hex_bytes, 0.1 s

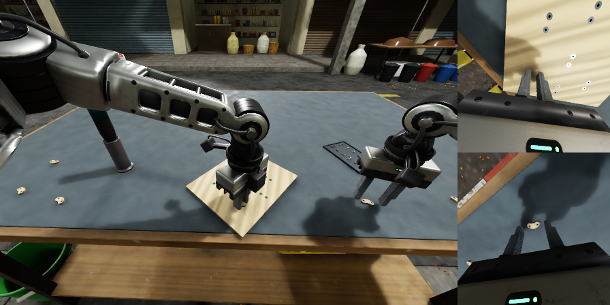R 341 335 266, 0 100 -1, -93 0 37, 42. L 29 340 257, -1 100 0, 69 0 72, 13. Base. Camera 359, 0 61 80, 100 0 0

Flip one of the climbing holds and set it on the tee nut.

80080181B7FB7F47F19D3800800800800800800FFF800800800
